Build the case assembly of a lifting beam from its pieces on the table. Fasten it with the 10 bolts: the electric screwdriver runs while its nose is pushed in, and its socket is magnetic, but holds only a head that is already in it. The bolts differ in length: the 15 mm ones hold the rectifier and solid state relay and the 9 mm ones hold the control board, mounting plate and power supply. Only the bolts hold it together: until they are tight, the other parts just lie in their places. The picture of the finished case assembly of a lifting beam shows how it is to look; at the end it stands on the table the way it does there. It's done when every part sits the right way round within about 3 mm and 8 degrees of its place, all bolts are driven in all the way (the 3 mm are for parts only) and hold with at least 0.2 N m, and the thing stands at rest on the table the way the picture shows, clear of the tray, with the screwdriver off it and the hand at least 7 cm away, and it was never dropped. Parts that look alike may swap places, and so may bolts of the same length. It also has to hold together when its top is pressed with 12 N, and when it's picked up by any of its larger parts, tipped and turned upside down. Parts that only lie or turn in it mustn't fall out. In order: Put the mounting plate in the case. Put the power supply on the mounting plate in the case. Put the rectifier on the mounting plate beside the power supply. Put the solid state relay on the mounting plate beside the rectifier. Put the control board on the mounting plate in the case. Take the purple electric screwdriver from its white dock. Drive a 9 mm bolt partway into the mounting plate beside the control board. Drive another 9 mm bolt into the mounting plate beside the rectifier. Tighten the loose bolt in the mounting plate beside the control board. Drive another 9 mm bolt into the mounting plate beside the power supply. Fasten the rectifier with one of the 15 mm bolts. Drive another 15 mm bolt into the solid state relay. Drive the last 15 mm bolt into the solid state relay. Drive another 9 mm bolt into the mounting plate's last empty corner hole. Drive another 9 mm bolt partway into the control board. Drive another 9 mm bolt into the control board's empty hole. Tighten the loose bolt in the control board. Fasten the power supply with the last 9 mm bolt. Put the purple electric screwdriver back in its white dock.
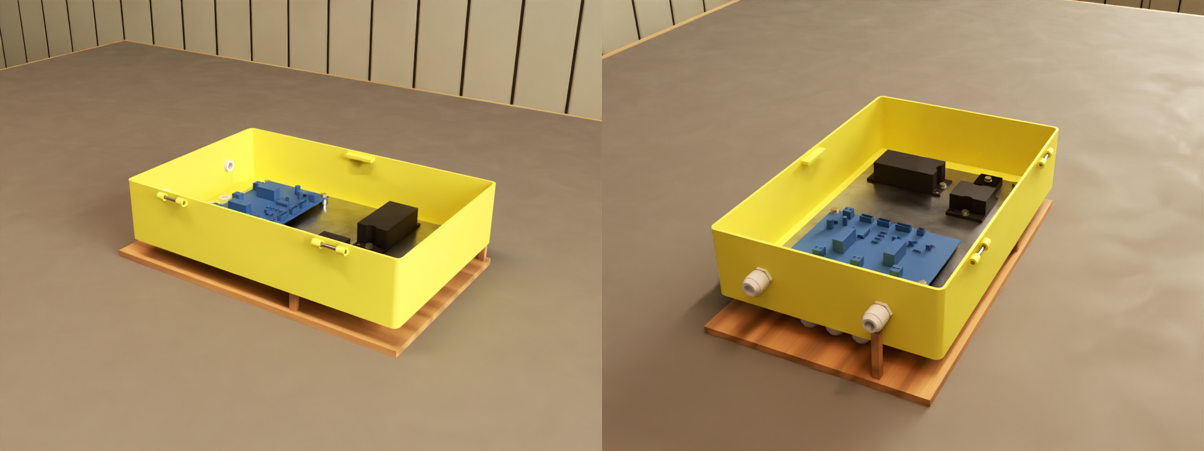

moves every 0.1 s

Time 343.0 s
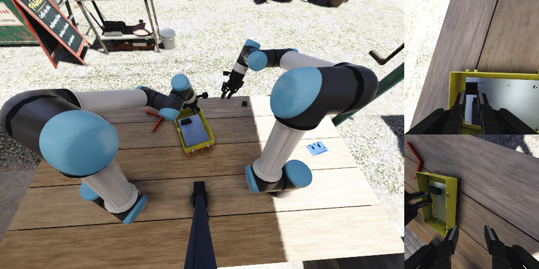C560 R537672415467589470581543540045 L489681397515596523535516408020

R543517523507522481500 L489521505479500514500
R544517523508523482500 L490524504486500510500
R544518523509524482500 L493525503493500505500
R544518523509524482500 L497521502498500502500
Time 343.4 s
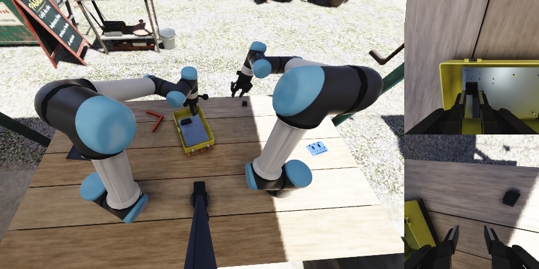C560 R557680425484598488598517511045 L485691399500600500534500406020

R541518522509522485500 L499514501
R539518520507517489500 L500506500
R530517516505510493500
R520518511
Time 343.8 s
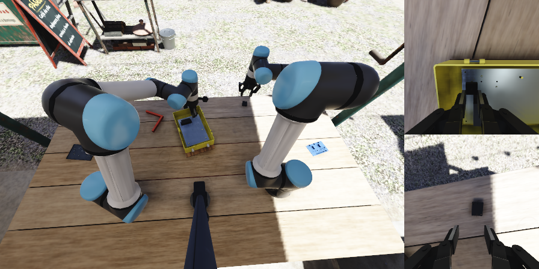C560 R573687433499600499599501487046 L485694399500600500534500406020

R510516506
R505516502501501499500
R501512500
R500506500
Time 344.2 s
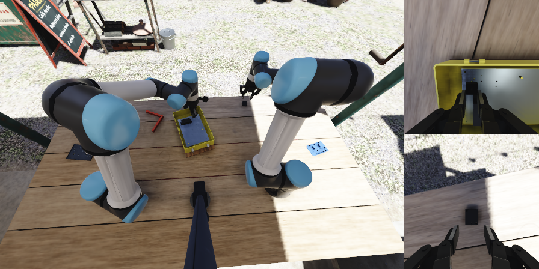C560 R576694435500600500599500486046 L485694399500600500534500406020

hold
hold
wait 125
L500501499
L501502498
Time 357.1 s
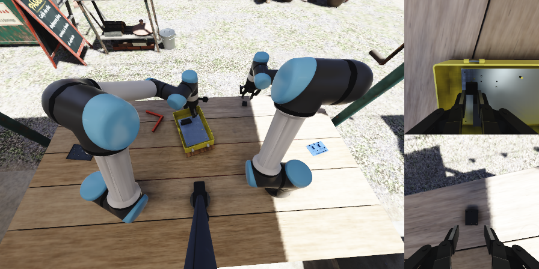C560 R576694435500600500599500486046 L485695399500600500534500406020

L501503498
L501504499
L500505500
L500506500
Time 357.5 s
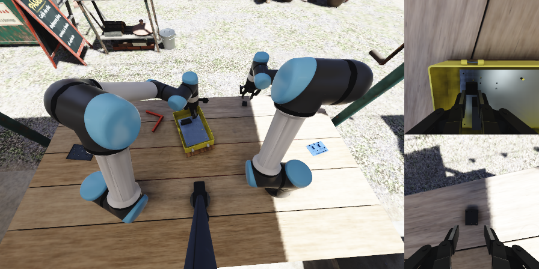C560 R576694435500600500599500486046 L485697398500600500534500406020

L500505500
L500505500
L500505500
L500505500
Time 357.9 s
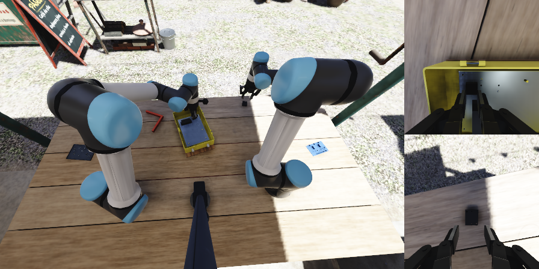C560 R576694435500600500599500486046 L485699398500600500534500406020

L500504500
L500503500
L500503500
L500500500
hold
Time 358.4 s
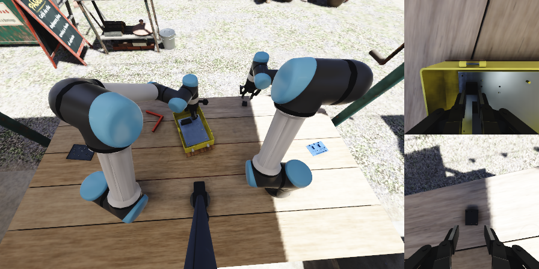C560 R576694435500600500599500486046 L485700398500600500534500406020

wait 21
L500500501
L500501502
L500501502
hold
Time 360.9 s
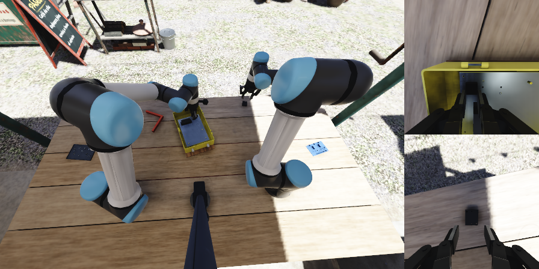C560 R576694435500600500599500486046 L485700399500600500534500406020

hold
hold
hold
hold
hold
hold
hold
hold
hold
hold
hold
hold
hold
hold
hold
hold
hold
hold
hold
hold
hold
hold
hold
hold
hold
hold
hold
L500501500
hold
hold
L500500500
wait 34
R500503500
R500511500 L500500499
R500518500500501500500 L500500499500500500514
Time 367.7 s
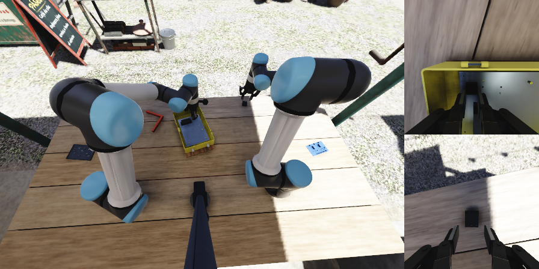C560 R576697435500600500599500485045 L485700399500600500534500406020

R500521500 L501500499500500500506
R500520501500501500500
R500518500
R500514500 L500496500
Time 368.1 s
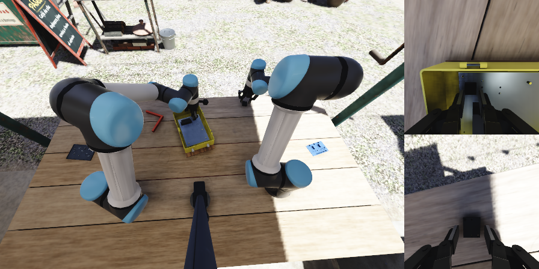C560 R576706435500600500599500484046 L485700398500600500534500406026

R500511500 L500488500
R500507500 L500480499
L499476498
L494475499
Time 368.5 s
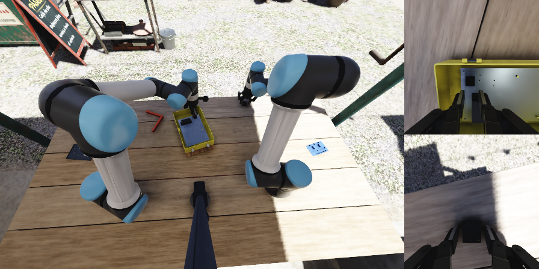C560 R576708435500600500599500484046 L485691398500600501534501406026

R500500500 L484476501499498500500
L472478503499495500500
L460480504500491500500
L453483505500488500500
